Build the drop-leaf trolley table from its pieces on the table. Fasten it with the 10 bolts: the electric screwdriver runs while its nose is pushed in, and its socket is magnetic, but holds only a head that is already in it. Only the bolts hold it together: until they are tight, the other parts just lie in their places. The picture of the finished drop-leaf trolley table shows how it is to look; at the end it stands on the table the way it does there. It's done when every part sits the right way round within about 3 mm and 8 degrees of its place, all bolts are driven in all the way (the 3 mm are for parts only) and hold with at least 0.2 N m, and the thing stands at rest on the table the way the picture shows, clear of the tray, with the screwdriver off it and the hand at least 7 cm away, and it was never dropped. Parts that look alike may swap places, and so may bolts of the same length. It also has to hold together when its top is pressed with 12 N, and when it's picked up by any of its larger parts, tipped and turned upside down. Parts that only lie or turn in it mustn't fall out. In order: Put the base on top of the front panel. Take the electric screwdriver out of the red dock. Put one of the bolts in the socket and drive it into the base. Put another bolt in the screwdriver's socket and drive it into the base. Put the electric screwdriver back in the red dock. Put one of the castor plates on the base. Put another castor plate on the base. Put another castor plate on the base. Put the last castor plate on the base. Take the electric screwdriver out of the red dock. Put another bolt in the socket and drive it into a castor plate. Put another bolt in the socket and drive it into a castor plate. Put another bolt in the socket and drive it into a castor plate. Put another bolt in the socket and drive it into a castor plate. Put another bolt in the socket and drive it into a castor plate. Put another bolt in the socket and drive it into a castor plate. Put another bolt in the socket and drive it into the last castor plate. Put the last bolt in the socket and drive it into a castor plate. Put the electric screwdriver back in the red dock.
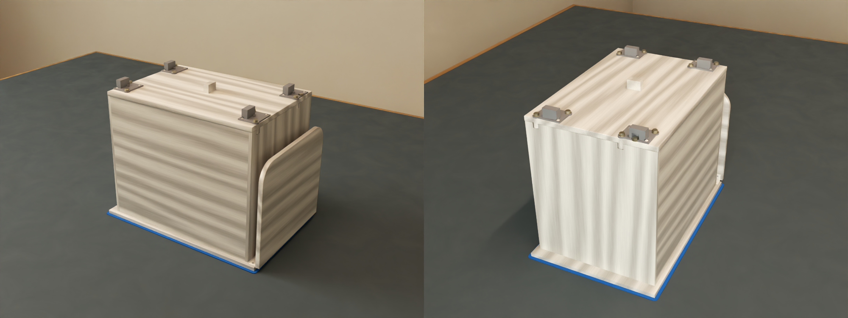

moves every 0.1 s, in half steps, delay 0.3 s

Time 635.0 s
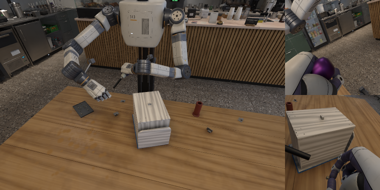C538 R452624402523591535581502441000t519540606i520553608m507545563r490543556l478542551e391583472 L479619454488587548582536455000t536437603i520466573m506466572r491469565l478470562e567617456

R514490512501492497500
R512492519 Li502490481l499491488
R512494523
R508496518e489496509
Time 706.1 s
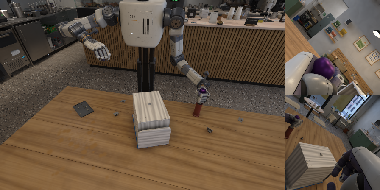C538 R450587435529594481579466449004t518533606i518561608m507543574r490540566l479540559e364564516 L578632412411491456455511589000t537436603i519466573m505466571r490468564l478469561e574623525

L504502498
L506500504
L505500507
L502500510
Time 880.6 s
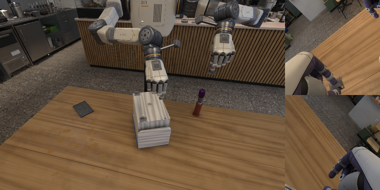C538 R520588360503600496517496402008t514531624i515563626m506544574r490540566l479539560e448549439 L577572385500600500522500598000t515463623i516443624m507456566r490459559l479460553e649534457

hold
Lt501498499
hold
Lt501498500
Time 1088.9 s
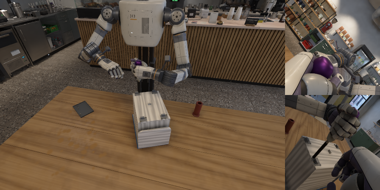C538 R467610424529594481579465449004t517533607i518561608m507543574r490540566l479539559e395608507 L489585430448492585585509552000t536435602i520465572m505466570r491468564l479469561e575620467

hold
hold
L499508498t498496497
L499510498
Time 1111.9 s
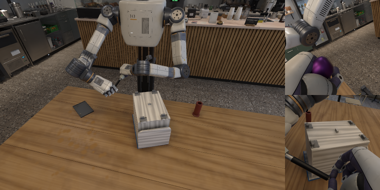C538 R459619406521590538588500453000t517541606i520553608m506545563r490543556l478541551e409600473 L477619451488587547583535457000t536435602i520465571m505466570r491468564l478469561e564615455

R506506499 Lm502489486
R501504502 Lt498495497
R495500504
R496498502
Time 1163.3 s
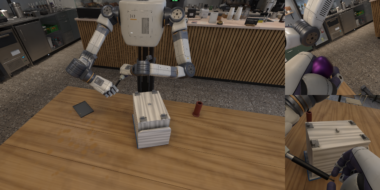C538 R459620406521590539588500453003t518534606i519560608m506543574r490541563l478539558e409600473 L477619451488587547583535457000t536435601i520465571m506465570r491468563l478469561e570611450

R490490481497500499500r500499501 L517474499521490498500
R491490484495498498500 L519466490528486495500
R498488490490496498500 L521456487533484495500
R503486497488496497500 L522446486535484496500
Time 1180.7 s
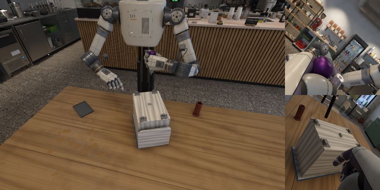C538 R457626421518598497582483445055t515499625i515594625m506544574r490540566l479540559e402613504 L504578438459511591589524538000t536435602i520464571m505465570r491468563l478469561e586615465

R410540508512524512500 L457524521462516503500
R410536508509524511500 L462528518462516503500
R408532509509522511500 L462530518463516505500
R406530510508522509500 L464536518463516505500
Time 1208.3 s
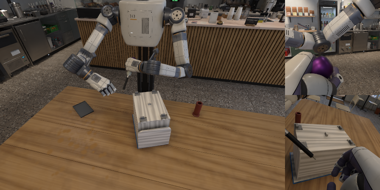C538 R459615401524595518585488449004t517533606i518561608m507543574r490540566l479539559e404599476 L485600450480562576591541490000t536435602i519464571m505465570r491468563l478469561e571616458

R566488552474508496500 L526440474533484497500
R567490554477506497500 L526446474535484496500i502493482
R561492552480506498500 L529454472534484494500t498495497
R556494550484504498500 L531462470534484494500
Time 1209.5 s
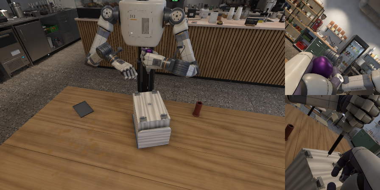C538 R486610422529594482579466449004t517533606i518561608m507543574r490540566l479539559e408614497 L506572430454501589587517545000t536435602i520464571m505465570r491468563l478469561e586613461

L506520498510496498500
L503536501
L500542500t498496498
L498538501
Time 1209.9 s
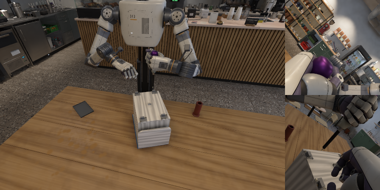C538 R486610422529594481579465449004t517533606i518561608m507543574r490540566l479539559e407614497 L509572427448491585585509552000t536435601i520464571m505465570r491468563l478469561e589614465

L498524501l499490488
L501510502
Ll500490488
hold
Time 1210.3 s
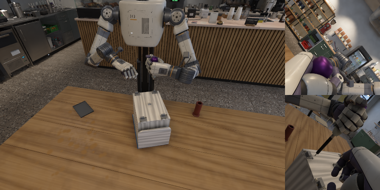C538 R486610422529594481579465449004t517533606i518561608m507543574r490540566l479539559e407614497 L509580427449490585585509552000t536435601i520464571m505465570r491468563l478469561e589615468

hold
Ll499490488
Ll500490488
Ll499490488
Lt498495498
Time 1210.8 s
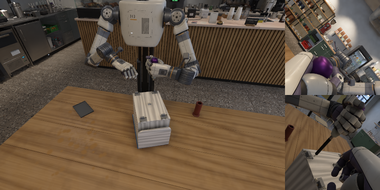C538 R486610422529594481579465449004t517533606i518561608m507543574r490540566l479539559e407614497 L509580427449490585585509552000t536435601i520464571m505465570r491468563l478469561e589615468

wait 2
L498502501
L498508501
L501510502499500498500l500490488
L501510502
L502508499
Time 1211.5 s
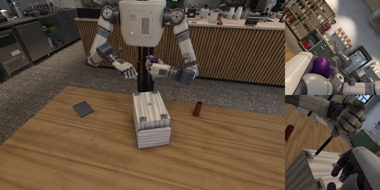C538 R486610422529594481579465449004t517533606i518561608m507543574r490540566l479539559e407614497 L509581427449490585585509552000t536435602i520464571m505465570r491468563l478469561e589615468

L503504497
L502504499
L498502501
L494502502
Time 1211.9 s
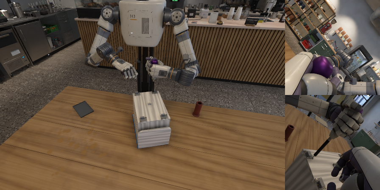C538 R486610422529594481579465449004t517533606i518561608m507543574r490540566l479539559e407614497 L509582427449491585585509552000t536435602i520464571m505465570r491468563l478469561e589615468

L493500505
L494500502
Lt498494496
L501500497
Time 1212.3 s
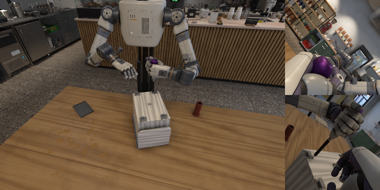C538 R486610422529594481579465449004t517533606i518561608m507543574r490540566l479539559e407614497 L509582427448492585585509552000t536435602i520464571m505465570r491468563l478469561e589615468

L505498496
L505500496
L505500496i501493483
L504500500
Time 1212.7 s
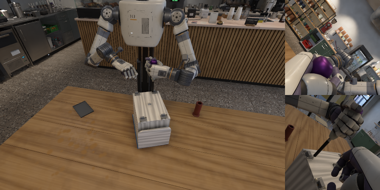C538 R486610422529594481579465449004t517533606i518561608m507543574r490540566l479539559e407614497 L509582427448490585585508552000t536435602i520464571m505465570r491468563l478469561e589616468

L505500502
L502502504
L500502504
L495500504
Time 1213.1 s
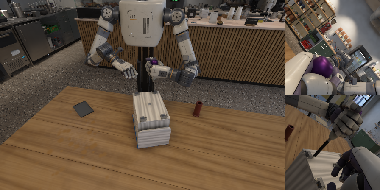C538 R486610422529594481579465449004t517533606i518561608m507543574r490540566l479539559e407614497 L509582427449490585585509552000t536434602i520464571m505465570r491468563l478469561e589616469

L495500504i502493483
L496500502
L499502498t497495497
L501502497
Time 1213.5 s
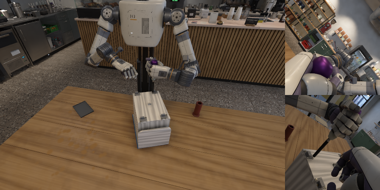C538 R486610422529594481579465449004t517533606i518561608m507543574r490540566l479539559e407614497 L509583427449490585585509552000t536434602i520464571m505465570r491468563l478469561e588616469

hold
L502500499
Lt498495498
hold
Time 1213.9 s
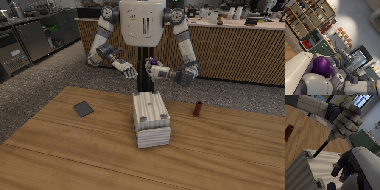C538 R486610422529594481579465449004t517533606i518561608m507543574r490540566l479539559e407614497 L509583427449490585585509552000t536434601i520464571m505465570r491468563l478469561e588616469

hold
hold
Le491504504
hold
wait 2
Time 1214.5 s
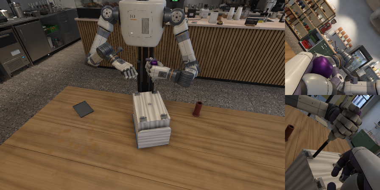C538 R486610422529594481579465449004t517533606i518561608m507543574r490540566l479539559e407614497 L509583427449490585585509552000t536435603i520464571m505465570r491468563l478469561e588616469

Lt497495496
hold
L500502500
L500506500
L500508500
L500510500
L500512500
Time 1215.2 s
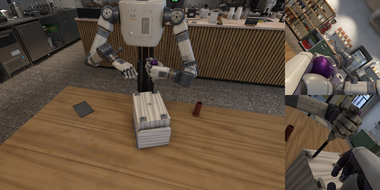C538 R486610422529594481579465449004t517533606i518561608m507543574r490540566l479539559e407614497 L509584427449490585585509552000t536434601i520464571m505465570r491468563l478469561e587617470

hold
hold
hold
L499508498
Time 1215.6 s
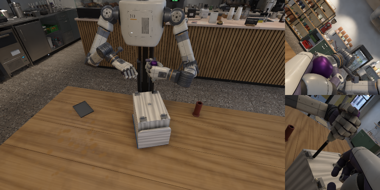C538 R486610422529594481579465449004t517533606i518561608m507543574r490540566l479539559e407614497 L509585427449491585585509552000t536434601i520464571m505465570r491468563l478469561e587617470

Lt498496498
L500508500
hold
L500508500
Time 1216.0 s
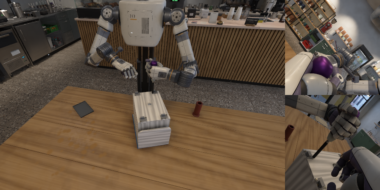C538 R486610422529594481579465449004t517533606i518561608m507543574r490540566l479539559e407614497 L508585428448492585585509552000t536434601i520464571m505465570r491468563l478469561e587617470

L499508498502500499500i501493482
L501510497
L501508497
L501508497
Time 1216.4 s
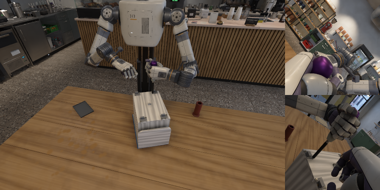C538 R486610422529594481579465449004t517533606i518561608m507543574r490540566l479539559e407614497 L508585428448492585585509552000t536435601i520464571m505465570r491468563l478469561e587617470

L501508497
L501510497
Lt498495498
hold
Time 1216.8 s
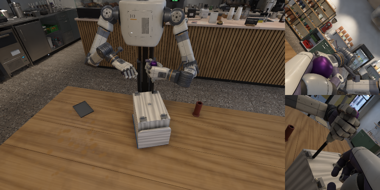C538 R486610422529594481579465449004t517533606i518561608m507543574r490540566l479539559e407614497 L508585428448492585585509552000t536435601i520464571m505465570r491468563l478469561e587617470

hold
hold
L501510497
hold
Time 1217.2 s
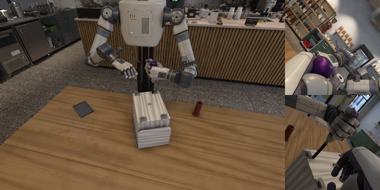C538 R486610422529594481579465449004t517533606i518561608m507543574r490540566l479539559e407614497 L508586428448492585585509552000t536435602i520464571m505465570r491468563l478469561e587617470

hold
hold
L501510497
hold
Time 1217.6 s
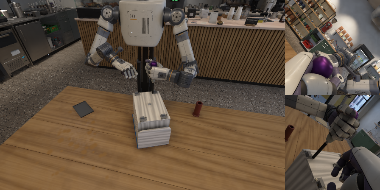C538 R486610422529594481579465449004t517533606i518561608m507543574r490540566l479539559e407614497 L508586428448492585585509552000t536435602i520464571m505465570r491468563l478469561e587617470

Lt498495496
hold
L501510497
hold
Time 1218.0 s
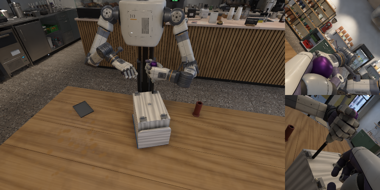C538 R486610422529594481579465449004t517533606i518561608m507543574r490540566l479539559e407614497 L508586428448492585585509552000t536435602i520464571m505465570r491468563l478469561e587617470

Lr498491492
hold
L501510497
Lt498495498
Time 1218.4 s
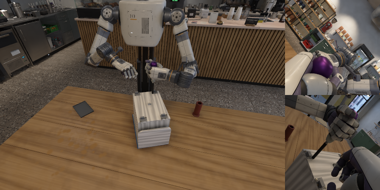C538 R486610422529594481579465449004t517533606i518561608m507543574r490540566l479539559e407614497 L508586428448493585585509552000t536434601i520464571m505465570r491468563l478469561e587617470

hold
hold
L501510497i502493483
Lr499491492
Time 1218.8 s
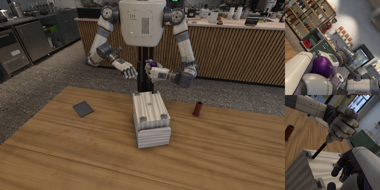C538 R486610422529594481579465449004t517533606i518561608m507543574r490540566l479539559e407614497 L508586428448493585585509552000t536435601i520464571m505465570r490468563l478469561e587617470

Lt497495497
hold
L500510496
hold
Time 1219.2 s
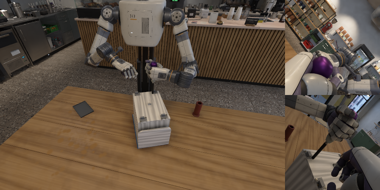C538 R486610422529594481579465449004t517533606i518561608m507543574r490540566l479539559e407614497 L508586428448493585585510552000t537435602i520464571m505465570r491468563l478469561e587617471

hold
hold
Le491508508
hold
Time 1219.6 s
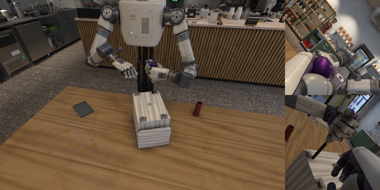C538 R486610423529594481579465449004t517533606i518561608m507543574r490540566l479539559e407614497 L508586428448493585585509552000t536435602i520464571m505465570r491468563l478469561e587617470

Li501493483
Lt498495497
Lr499490492
hold
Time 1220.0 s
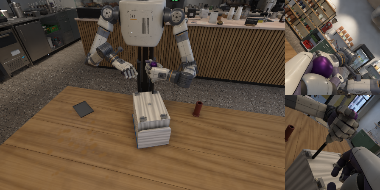C538 R486610423529594481579465449004t517533606i518561608m507543574r490540566l479539559e407614497 L508586428448493585585509552000t536435602i520464571m505465570r491468563l478469561e586618471

hold
hold
Lm501490486
hold
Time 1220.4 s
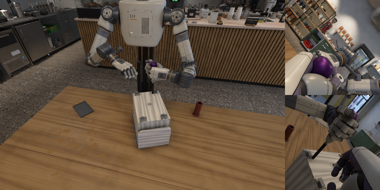C538 R486610423529594481579465449004t517533606i518561608m507543574r490540566l479539559e407614497 L508587428448493585585509552000t536435602i520464571m505465570r491468563l478469561e586618471

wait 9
Ll499490487
hold
hold
hold
Ll500490487
hold
hold
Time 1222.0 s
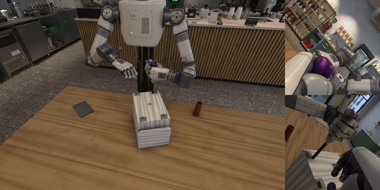C538 R486610422529594481579465449004t517533606i518561608m507543574r490540566l479539559e407614497 L508587428448493585585509552000t536435602i520464571m505465570r491468563l478469561e586618471

hold
hold
hold
hold
hold
hold
Li502493482
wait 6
Lm501490487
hold
Lt497495497l499490488
hold
Li501493482
hold
hold
hold
R496494502 L501502497
R492484506 L501492497
R485472511 L503476497
R481462517e488492497 L503464497
R476452521 L504448498500494500500
R472448525 L507448501500486500500
R470446526 L522456500500476500500
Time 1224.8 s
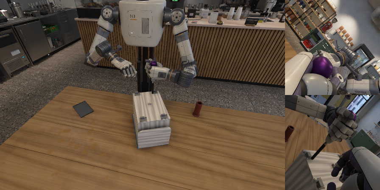C538 R484606424529594481579465449004t517533606i518561608m507543574r490540566l479539559e405613497 L509584427449491585585509552000t536435602i520464571m505465570r491468563l478469561e586617469

R470446526 L540470496500468500500
R474452522 L562482493500462500500l500490487
R480458519 L579486490500460500500t498496498
R483466516 L592488487500460500500
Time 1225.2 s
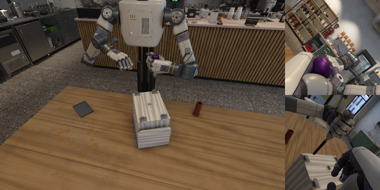C538 R478596429529594481579465449004t517533606i518561608m507543574r490540566l479539559e400609496 L511574427439491579578509562000t536435602i520464571m505465570r491468563l478469561e591616473

R486474513 L598490484500460500500
R492486506 L596494485498460501500
R497496503 L594496486498460501500i502493483l501490488
L588500486500460500500
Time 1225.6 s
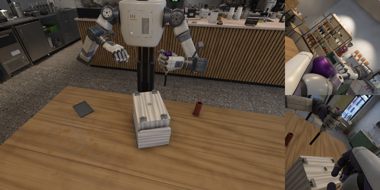C538 R474587432529594481579465449004t517533606i518561608m507543574r490540566l479539559e396605494 L526572424420491559558509581000t536435602i520464571m505465570r491468563l478469561e601615488

L580504488500460500500
R500500500 L576510489500460500500
L580518488500460500500l500491488
L581528487499460498500
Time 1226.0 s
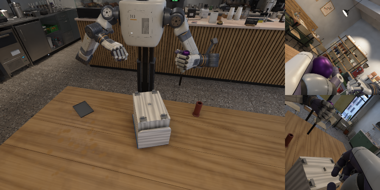C538 R474586433529594481579465449004t517533606i518561608m507543574r490540566l479539559e396605494 L544571420406491534533509594000t536435602i520464571m505465570r491468563l479469561e603614502

L580536488499460498500
L576544489498460501500t498495497
L572548491500462500500
L564554492500460500500
